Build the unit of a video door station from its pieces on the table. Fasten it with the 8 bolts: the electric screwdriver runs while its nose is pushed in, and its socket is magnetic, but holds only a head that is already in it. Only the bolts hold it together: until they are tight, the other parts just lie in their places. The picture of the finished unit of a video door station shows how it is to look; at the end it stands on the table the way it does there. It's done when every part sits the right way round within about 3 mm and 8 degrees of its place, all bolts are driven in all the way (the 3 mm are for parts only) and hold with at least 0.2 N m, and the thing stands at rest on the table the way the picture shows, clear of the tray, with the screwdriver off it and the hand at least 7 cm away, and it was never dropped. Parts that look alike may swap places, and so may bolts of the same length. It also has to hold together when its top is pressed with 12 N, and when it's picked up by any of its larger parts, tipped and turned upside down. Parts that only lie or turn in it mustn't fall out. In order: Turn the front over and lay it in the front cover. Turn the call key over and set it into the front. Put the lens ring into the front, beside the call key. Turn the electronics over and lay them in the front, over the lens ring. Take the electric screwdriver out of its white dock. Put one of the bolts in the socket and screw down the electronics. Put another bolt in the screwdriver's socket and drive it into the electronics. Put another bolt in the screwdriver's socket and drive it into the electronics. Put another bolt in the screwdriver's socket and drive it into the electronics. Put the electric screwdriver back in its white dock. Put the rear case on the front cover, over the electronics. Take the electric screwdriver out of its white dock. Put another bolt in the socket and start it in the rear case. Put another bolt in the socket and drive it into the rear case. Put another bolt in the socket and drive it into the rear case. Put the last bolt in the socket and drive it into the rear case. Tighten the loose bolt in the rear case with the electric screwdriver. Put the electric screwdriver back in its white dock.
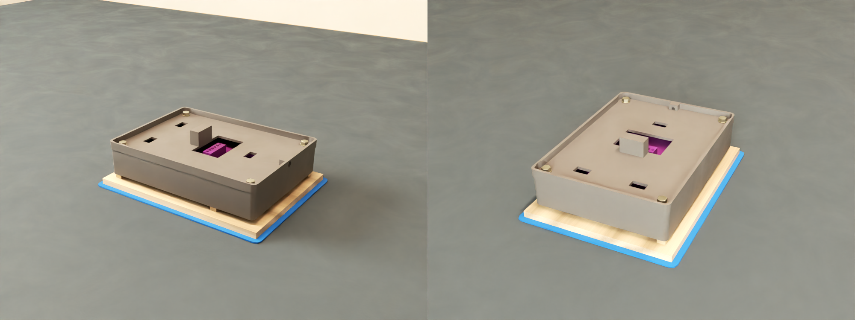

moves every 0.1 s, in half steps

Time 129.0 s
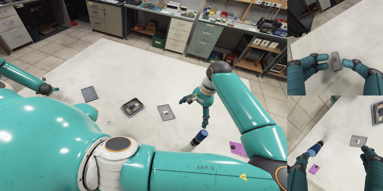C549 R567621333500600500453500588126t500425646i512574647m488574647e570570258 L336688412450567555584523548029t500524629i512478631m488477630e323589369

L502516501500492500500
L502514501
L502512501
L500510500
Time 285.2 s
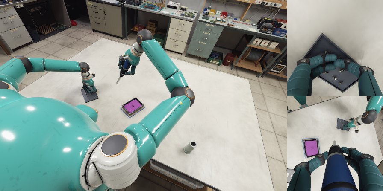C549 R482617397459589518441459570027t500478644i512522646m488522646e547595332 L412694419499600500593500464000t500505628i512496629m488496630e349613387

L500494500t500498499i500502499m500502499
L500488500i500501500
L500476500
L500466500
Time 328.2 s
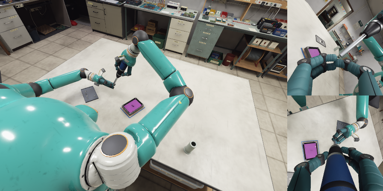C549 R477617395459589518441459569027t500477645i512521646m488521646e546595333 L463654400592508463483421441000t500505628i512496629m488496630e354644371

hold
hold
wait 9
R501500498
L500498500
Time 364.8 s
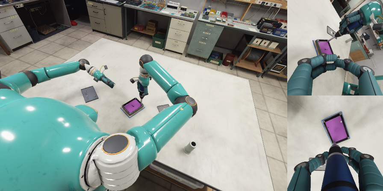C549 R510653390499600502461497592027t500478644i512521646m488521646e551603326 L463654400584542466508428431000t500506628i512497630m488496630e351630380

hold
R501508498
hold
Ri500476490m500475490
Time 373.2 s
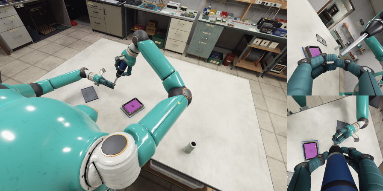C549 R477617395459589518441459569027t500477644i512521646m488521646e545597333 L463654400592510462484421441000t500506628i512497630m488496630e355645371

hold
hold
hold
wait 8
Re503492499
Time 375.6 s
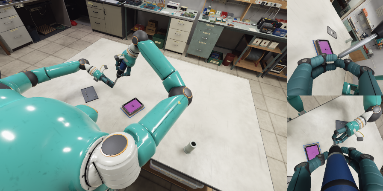C549 R477618395459590518455463581027t500477644i512521646m488521646e545596333 L463654400584543465508428431000t500506628i512497630m488496630e351631380

R499500497473566513500
R501500498470568514500
R498498499471568512500
R498498499471568512500
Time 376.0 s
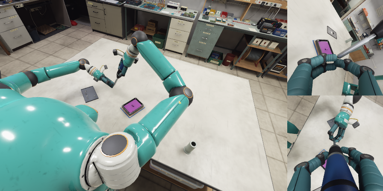C549 R477618395461590519505481598027t500477644i512521646m488521646e546596333 L463654400584543466508428431000t500506628i512496630m488496630e351631380

R498498499471568512500
R500498500476560512500
R500498500486534507500
R501498498500502500500
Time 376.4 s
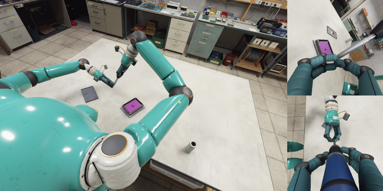C549 R477618395462590519538496592027t500478644i512521646m488521646e545595333 L463654400584543466508428431000t500506628i512496630m488496630e351631380

R501498498516464494500
R500498500525440491500 L500500500
R502498501529430488500e503500499
R500500500526438489500 L500502500
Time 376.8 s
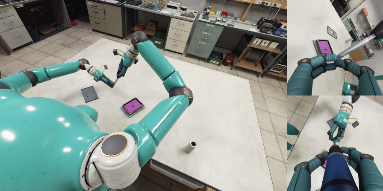C549 R477618395460590519495477597027t500477644i512521646m488521646e546596333 L463654400584543466508428431000t500506628i512496630m488496630e351631380

R500498500516464494500
L500500500
R501492498
R503492499
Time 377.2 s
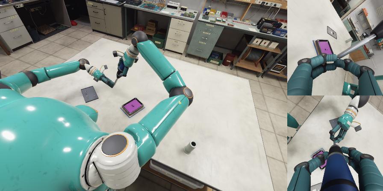C549 R477618395460590519485474595027t500477644i512521646m488521646e546596333 L463654400584542466508428431000t500506628i512497630m488496630e351631380

R503494499
hold
hold
hold
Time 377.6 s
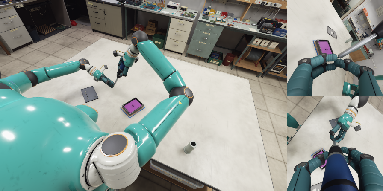C549 R477618395460590519485474595027t500477644i512521646m488521646e546596333 L463654400584543466508428431000t500506628i512497630m488496630e351631380

hold
L500498500
hold
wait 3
R501496498
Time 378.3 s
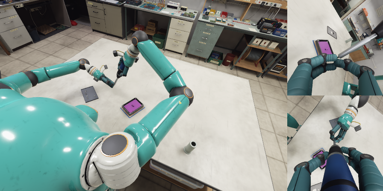C549 R477617395460590519485474595027t500477644i512521646m488521646e546596333 L463654400584543466508428431000t500506628i512497630m488496630e351631380

hold
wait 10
R503494499
hold
hold
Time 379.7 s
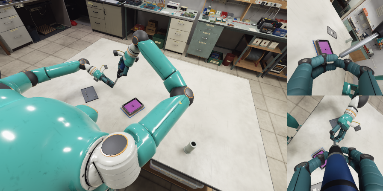C549 R478617395460590519485474595027t500477644i512521646m488521646e546595332 L463654400584543466508428431000t500505628i512497629m488496630e351631380

Lm500502499
Lt500498499
Li500502499m500503499
Lt500497499
hold
Li500502499m500503499
hold
Li500503499m500504498
hold
Lt500497498
hold
Lt500499499i500501499m500502499
Lt500499500i500501500
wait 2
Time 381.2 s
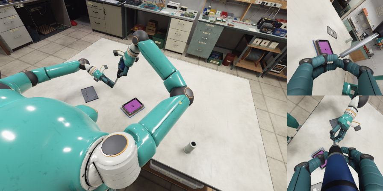C549 R478617394460590519485474595027t500477644i512521646m488521646e546595332 L463654400584543466508428431000t500504628i512499630m488497630e351631380

Lm500503499
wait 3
L500502500
Lt500501499i500499499m500500499
Lt500505500i500494500m500495500
Lt500508501i500490501m500492500
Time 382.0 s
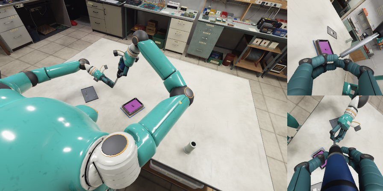C549 R478617395460590519485474595027t500477644i512521646m488521646e546595332 L463654400584543466508428431000t500506628i512497630m488496630e351631380

Lt500507501i500491501m500492500
Lt500505501
Li500497500
hold
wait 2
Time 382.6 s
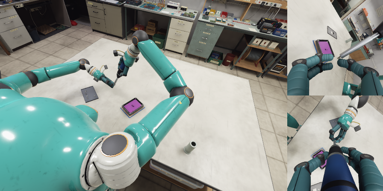C549 R478617395460590519485474595027t500477644i512521646m488521646e546596332 L463654400584543466508428431008t500513629i512488631m488488630e351631380

hold
R503494497 L496498500
R509492495 L488494504
R518498488500498496500 L477490508502500501500e485484500
R527508481498496490500 L469488513504502500500t500499500
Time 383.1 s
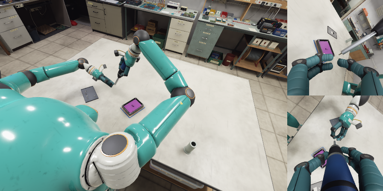C549 R480617393461590518485474595027t500477644i512521646m488521646e547595331 L460653401584543466508429430008t500513629i512488631m488488630e349629380

R533524473496492483500 L459488515514508502500
R536544465494490478500 L454496517525514502500
R537558459492488473500 L454502517540522504500i500501500m500501501
R536568456490486468500 L456512516550528506500
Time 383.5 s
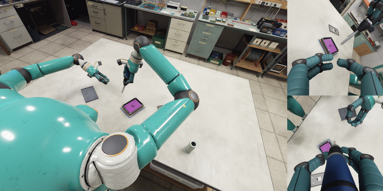C549 R488626386474596512474481595027t500477644i512521646m488521646e551596328 L451652404579551466501443418007t500513629i512488631m488488630e345625379

R532572459490486468500 L456516516556534506500
R528568464490486472500 L456520516558538507500
R523560471491490479500 L456520516557540509500t500499500
R517552479495494487500 L456520516554544510500
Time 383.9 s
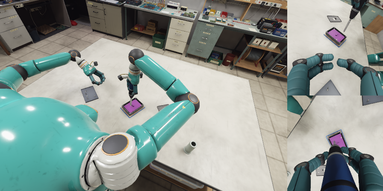C549 R495641378494600504463494593027t500477644i512521646m488521646e552599326 L441657408568568472478482404006t500512629i512489630m488489631e342621380

R509540489497496492500 L454520516552546511500
R503528497 L454520516550548510500
R500516500 L454520516547552513500
R500510500 L456522516544554514500e495476507
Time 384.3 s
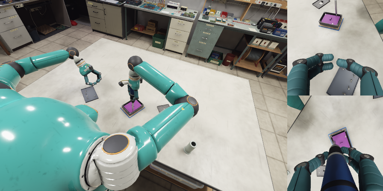C549 R496648377498600502461497592027t500477644i512521646m488521646e552603325 L430661412552582478445513418006t500512629i512489630m488489631e340617380

L456522516541554515500
L456520516539556516500
L457520515534558517500
L457522515532560518500
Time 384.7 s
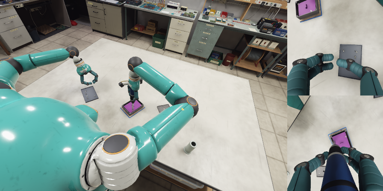C549 R496649377498600502461497592027t500477644i512521646m488521646e552603325 L420666416534593485414524454006t500512629i512489630m488489631e339613381

L456522516529560519500
L456522516526562520500
L459522515524562521500
L460522513521560522500
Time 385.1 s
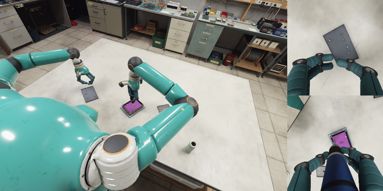C549 R496649377498600502461497592027t500477644i512521646m488521646e552603325 L410672419515599493401515503006t500512629i512489630m488489631e340611382

L464526513516552520500
L470530509510542517500
L481532505508528512500
L490532504504516506500
